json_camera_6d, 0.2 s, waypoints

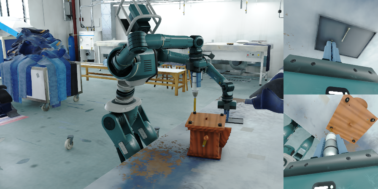R 271 -52 1476, 6 97 25, 43 20 -88, 31. L 536 156 1877, 2 97 24, 96 5 -29, 2. Base. Camera 623, -2 -97 -24
{"right": {"position": [0.271, -0.052, 1.476], "rotation": [0.902, -0.164, 0.399, 0.427, 0.204, -0.881], "gripper": 0.031}, "left": {"position": [0.536, 0.156, 1.877], "rotation": [0.292, -0.233, 0.928, 0.956, 0.051, -0.288], "gripper": 0.002}, "base": [0.000, 0.000, 0.000]}

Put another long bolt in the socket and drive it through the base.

{"right": {"position": [0.272, -0.048, 1.477], "rotation": [0.902, -0.165, 0.399, 0.427, 0.205, -0.881], "gripper": 0.000}, "left": {"position": [0.536, 0.156, 1.877], "rotation": [0.292, -0.232, 0.928, 0.956, 0.055, -0.288], "gripper": 0.003}, "base": [0.000, 0.000, 0.000]}
